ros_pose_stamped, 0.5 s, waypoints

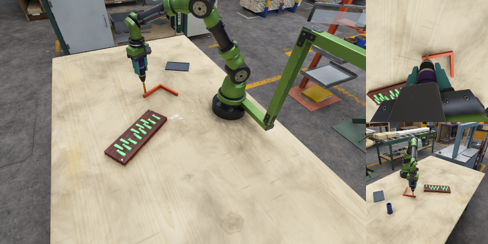R 351 -279 911, 1 -1 -100, -90 -44 0, 38. Camera 520 583 1430, -29 -63 -72, -91 41 1
pose: {position: {x: 0.3512, y: -0.2791, z: 0.9109}, orientation: {x: 0.849, y: -0.528, z: 0.005, w: 0.003}}
gripper: {position: 0.0384}

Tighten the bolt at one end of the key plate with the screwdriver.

pose: {position: {x: 0.3474, y: -0.2705, z: 0.9123}, orientation: {x: 0.849, y: -0.528, z: -0.002, w: -0.002}}
gripper: {position: 0.0288}
